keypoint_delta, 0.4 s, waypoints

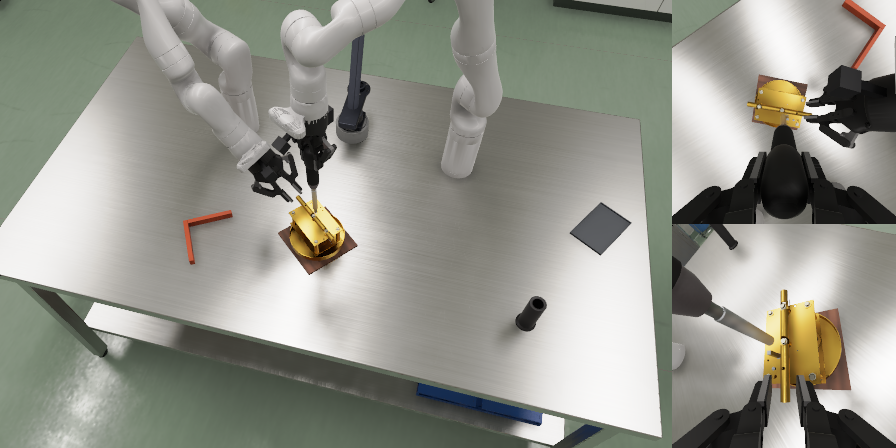R -127 1083 826, 60 76 -25, -75 42 -51, 24. L -64 915 793, -2 100 -1, -71 -1 70, 34. Camera 1235, -1 83 56, 100 1 0

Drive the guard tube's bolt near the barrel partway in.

R500502501497502497503498501 L500506498506499493492499507
